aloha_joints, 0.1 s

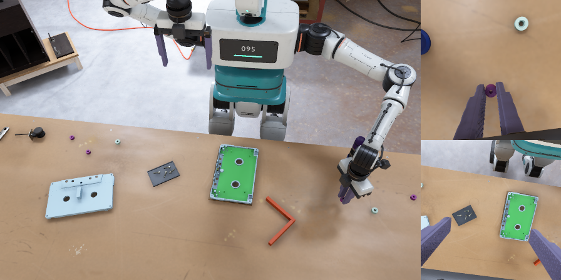R joints 145 37 -95 92 -42 114 -116, 329 -175 486, 0 0 -100, 0 100 0, 128. L joints 87 59 -101 85 90 -76 -37, 496 388 52, 0 0 -100, 89 46 0, 18. Torso joints 330. Base. Camera 1151 72 1210, -59 -14 -80, -16 99 -5
[1.519, 1.038, -1.764, 1.486, 1.564, -1.329, -0.642, 0.14, 2.539, 0.639, -1.666, 1.608, -0.739, 1.992, -2.023, 1.00, 0.330, 0.000, 0.000, 0.000]

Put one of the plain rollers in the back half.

[1.578, 1.054, -1.721, 1.578, 1.573, -1.424, -0.631, 0.00, 2.539, 0.632, -1.660, 1.590, -0.739, 2.004, -2.026, 1.00, 0.325, 0.000, 0.000, 0.000]
